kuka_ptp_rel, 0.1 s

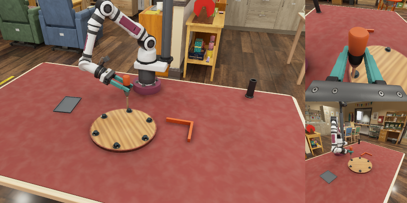R joints 42 43 116 16 98 -14, 273 -10 149, 3 93 -38, 100 -4 0, 34. Camera 1225 368 724, -81 -22 -54, -27 96 1

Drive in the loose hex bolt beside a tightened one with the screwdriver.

GRIP(24.6)
